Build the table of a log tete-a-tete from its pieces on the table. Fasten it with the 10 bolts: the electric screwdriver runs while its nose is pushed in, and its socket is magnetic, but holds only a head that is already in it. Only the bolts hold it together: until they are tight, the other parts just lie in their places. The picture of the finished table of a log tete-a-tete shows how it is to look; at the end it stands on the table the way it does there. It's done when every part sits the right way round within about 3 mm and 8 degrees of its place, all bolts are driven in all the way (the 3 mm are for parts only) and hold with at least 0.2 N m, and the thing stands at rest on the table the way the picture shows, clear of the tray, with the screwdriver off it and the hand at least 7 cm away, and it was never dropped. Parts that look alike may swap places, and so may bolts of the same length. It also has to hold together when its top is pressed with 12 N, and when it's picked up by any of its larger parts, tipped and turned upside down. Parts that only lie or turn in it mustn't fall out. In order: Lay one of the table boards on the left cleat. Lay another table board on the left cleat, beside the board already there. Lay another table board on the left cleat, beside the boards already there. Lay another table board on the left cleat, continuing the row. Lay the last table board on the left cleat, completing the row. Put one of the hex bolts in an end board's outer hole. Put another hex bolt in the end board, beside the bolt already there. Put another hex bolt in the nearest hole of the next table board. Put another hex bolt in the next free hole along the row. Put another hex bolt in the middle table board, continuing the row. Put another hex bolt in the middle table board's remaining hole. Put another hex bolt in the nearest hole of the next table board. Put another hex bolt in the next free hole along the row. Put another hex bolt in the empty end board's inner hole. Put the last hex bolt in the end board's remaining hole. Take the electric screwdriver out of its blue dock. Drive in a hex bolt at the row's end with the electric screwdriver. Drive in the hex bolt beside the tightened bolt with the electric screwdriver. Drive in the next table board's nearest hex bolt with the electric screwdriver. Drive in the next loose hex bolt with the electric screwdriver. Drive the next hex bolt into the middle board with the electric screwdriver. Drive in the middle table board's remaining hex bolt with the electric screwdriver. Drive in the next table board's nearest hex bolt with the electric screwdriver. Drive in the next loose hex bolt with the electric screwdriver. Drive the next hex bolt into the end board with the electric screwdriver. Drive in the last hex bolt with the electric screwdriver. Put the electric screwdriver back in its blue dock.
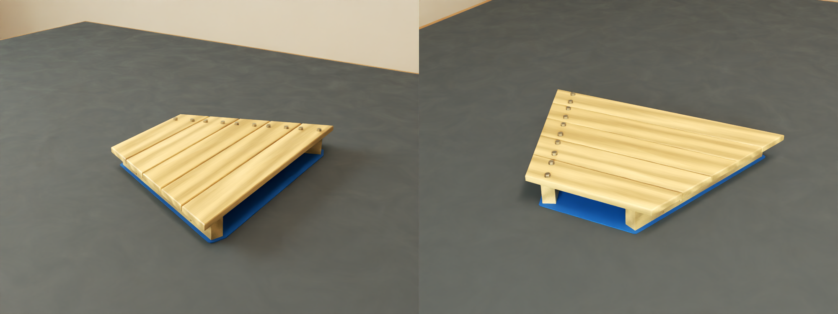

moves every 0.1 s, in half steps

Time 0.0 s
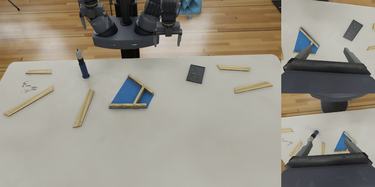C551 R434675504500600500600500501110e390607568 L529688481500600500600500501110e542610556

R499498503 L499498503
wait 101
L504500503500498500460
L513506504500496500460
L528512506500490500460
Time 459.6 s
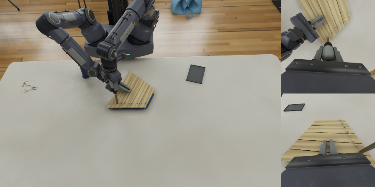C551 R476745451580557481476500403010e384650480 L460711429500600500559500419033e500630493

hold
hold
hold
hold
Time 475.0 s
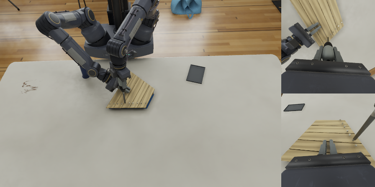C551 R477745450580557481476500403010e384650480 L471707429500600500559500419033e506627496

hold
hold
hold
hold
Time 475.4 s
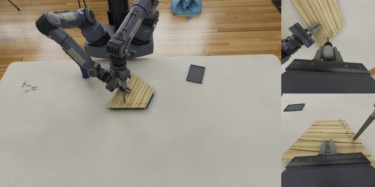C551 R477745450580557481476500403010e384650480 L471708429500600500559500419033e506627496

hold
hold
hold
hold
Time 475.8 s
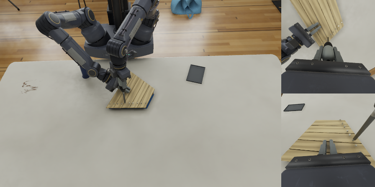C551 R477745450580557481476500403010e384650480 L471708429500600500559500419033e506627496

hold
hold
hold
hold
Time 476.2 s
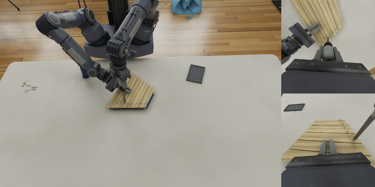C551 R477745450580557481476500403010e384650480 L471708429500600500559500419033e506627496

hold
hold
hold
hold
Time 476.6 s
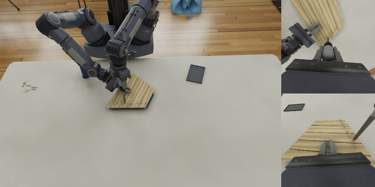C551 R477745450580557481476500403010e384650480 L471708429500600500559500419033e506627496

hold
L502504504
L504512503
L504516503
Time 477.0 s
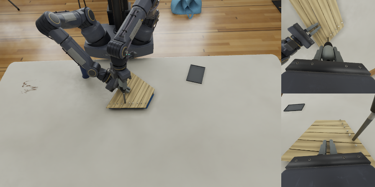C551 R476745450580557481476500403010e384650480 L472709429500600500559500419033e506627496

L501514502
L501514502
L501512502
hold
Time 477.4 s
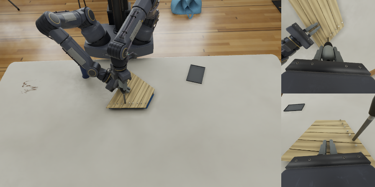C551 R476745451580557481476500403010e384650480 L472710429500600500559500419033e506627495

L501510502
hold
L502512504
hold
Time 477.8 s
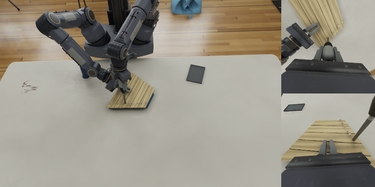C551 R476745451580557481476500403010e384650480 L472711429500600500559500419033e506628495

hold
L501510502
hold
hold
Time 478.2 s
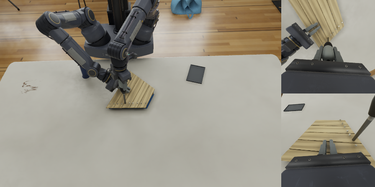C551 R476745451580557481476500403010e384650480 L472711429500600500559500419033e506628495

L500512504
hold
hold
L501510502
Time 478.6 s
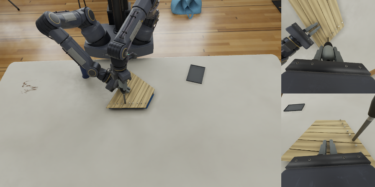C551 R476745451580557481476500403010e384650480 L472711429500600500559500419033e506627495

hold
hold
L502512504
hold
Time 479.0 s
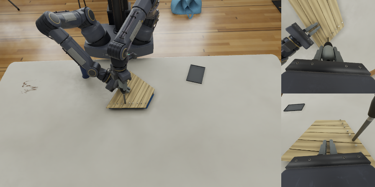C551 R476745451580557481476500403010e384650480 L472711429500600500559500419033e506628495

hold
hold
hold
hold
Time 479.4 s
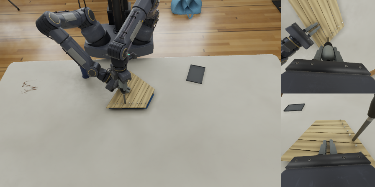C551 R476745451580557481476500403010e384650480 L472711429500600500559500419033e506628495

hold
hold
L501512502
hold
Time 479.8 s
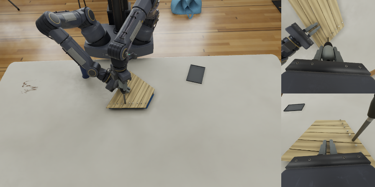C551 R476745451580557481476500403010e384650480 L472711429500600500559500419033e506628495

hold
hold
hold
hold
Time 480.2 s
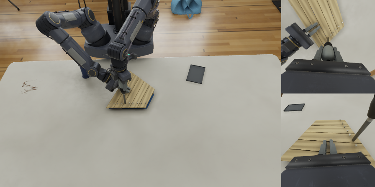C551 R476745451580557481476500403010e384650480 L472711429500600500559500419033e506628495

hold
hold
L500512504
hold
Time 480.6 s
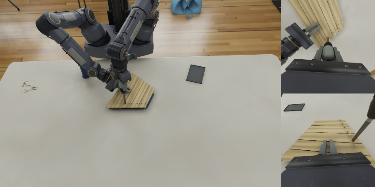C551 R476745451580557481476500403010e384650480 L472712429500600500559500419033e506628495

hold
L501510502
hold
L501512502
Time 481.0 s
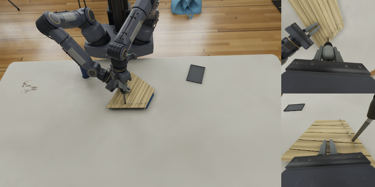C551 R477745451580557481476500403010e384650480 L472712429500600500559500419033e506628495

hold
hold
hold
hold
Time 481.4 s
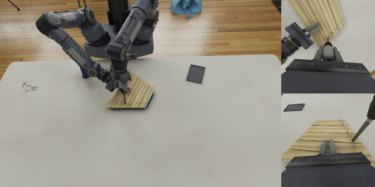C551 R477745451580557481476500403010e384650480 L472712429500600500560500420033e506628495

hold
hold
hold
hold
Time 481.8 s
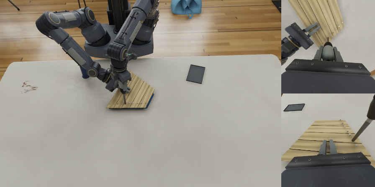C551 R476745451580557481476500403010e384650480 L472712429500600500559500419033e506628495

hold
hold
hold
hold
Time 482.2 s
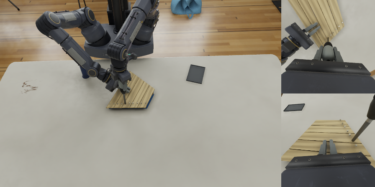C551 R476745451580557481476500403010e384650480 L472712429500600500559500419033e506628495

L502508504
L500502504
L500492504
L499482503
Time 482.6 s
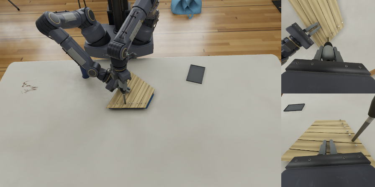C551 R477745450580557481476500403010e384650480 L471711429500600500559500419033e506627496

L506478504
L518474504
L527484504
L528494502
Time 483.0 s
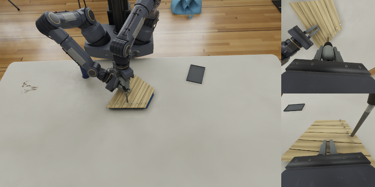C551 R477745451580557481476500403010e384650480 L475707429500600500559500419033e508626497

L519498502
hold
hold
hold
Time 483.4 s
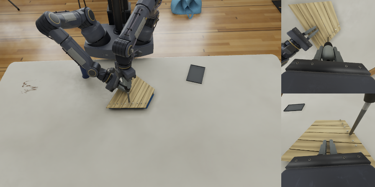C551 R477745450580557481476500403010e384650480 L477708429500600500559500419033e509626497

hold
hold
hold
hold
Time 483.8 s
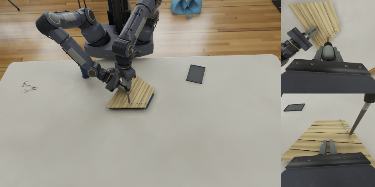C551 R477745450580557481476500403010e384650480 L477708429500600500559500419033e509626497

hold
hold
hold
hold
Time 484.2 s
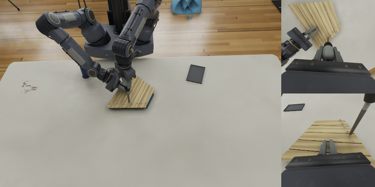C551 R477745450580557481476500403010e384650480 L477708429500600500559500419033e509626497

hold
hold
hold
hold
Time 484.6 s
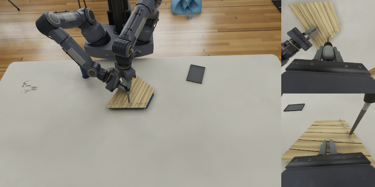C551 R477745450580557481476500403010e384650480 L477708429500600500559500419033e509626497

hold
hold
hold
hold
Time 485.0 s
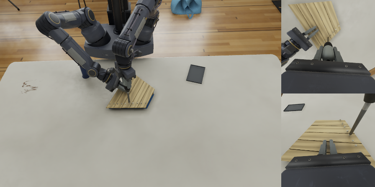C551 R477745450580557481476500403010e384650480 L477708429500600500559500419033e509626497

L501498502
L504506500
L506516499
L505516502
